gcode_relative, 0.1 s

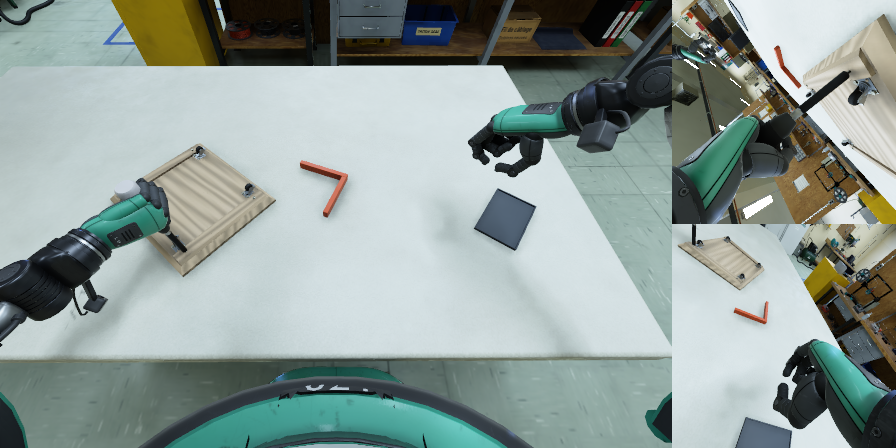R 468 -271 193, 0 0 -100, 71 70 0, 3, tips 17 34 106, 18 60 108, 6 44 74, -10 40 66, -22 39 59. L 447 338 162, 96 27 -11, -25 96 14, 0, tips 34 -64 102, 20 -39 66, 6 -37 67, -9 -34 62, -22 -32 59. Base. Head 0 52. Camera 112 0 561, 54 0 -84, 0 -100 0

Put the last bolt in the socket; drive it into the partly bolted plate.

T1 G91 G1 X0.0 Y0.0 Z0.0 A0.0 B0.0 C0.0 S3.0
T2 G91 G1 X-0.6 Y0.1 Z-0.7
